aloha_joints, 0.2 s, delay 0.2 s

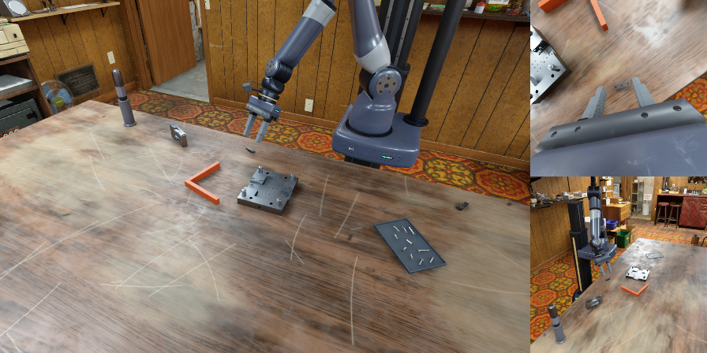R joints 64 33 114 64 22 -99, 311 -342 820, 47 -19 -86, -39 -92 -1, 49. Torso joints 430. Base. Camera 1113 52 1318, -74 -32 -60, -41 91 2
[1.116, 0.569, 1.982, 1.120, 0.382, -1.728, 0.45, 0.430, 0.000, 0.000, 0.000]

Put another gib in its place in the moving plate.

[1.169, 0.623, 2.045, 1.637, 0.444, -2.300, 0.45, 0.430, 0.000, 0.000, 0.000]
